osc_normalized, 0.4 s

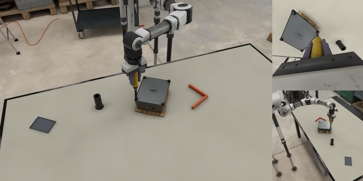R 776 -327 226, 0 0 -100, 34 -94 0, 30. Base. Camera 1526 -526 954, -67 18 -72, 30 95 -4

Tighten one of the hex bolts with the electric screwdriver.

[0.000, 0.000, 0.000, 0.000, 0.000, 0.000, 0.63, 0.000, 0.000, 0.000]
